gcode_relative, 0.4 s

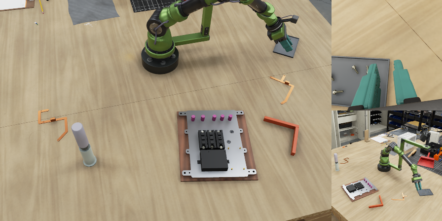R 108 572 62, 29 59 -75, 90 -43 0, 24. Camera 1047 -240 1033, -59 15 -79, 24 97 0

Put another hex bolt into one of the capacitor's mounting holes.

G91 G1 X-25.2 Y27.3 Z-19.3 A2.0 B-0.8 C8.9 S23.6
